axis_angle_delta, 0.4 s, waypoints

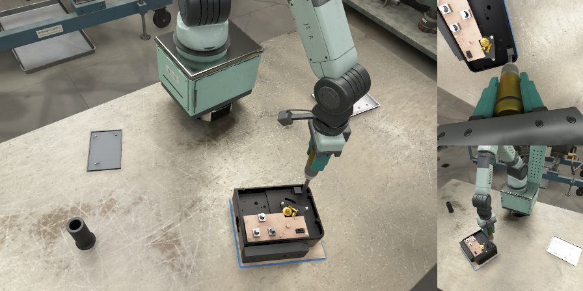R 465 -17 224, 6 10 -99, -84 55 1, 33. Camera 662 -489 829, -46 40 -80, 57 82 8

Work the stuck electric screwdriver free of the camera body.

position: 0.1 0.0 0.1; rotation: 0.50 0.87 0.02 1.4; gripper: 0.0
